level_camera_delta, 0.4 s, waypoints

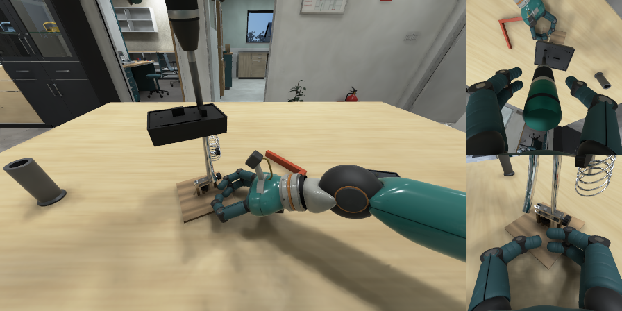R -33 267 233, -82 44 36, 40 -1 92, 6, tips 0 -12 129, 12 11 131, -12 11 131. L -58 -55 230, 1 98 21, -86 12 -50, 69, tips 0 44 146, 12 -43 146, -12 -43 146. Base. Head 0 35. Camera 287, 0 57 82, 100 0 0

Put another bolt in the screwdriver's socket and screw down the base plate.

R501513497498501499504t500501500i500499500m500505505 L500502501500500500491t500495500i500505500m500505500 B500500500
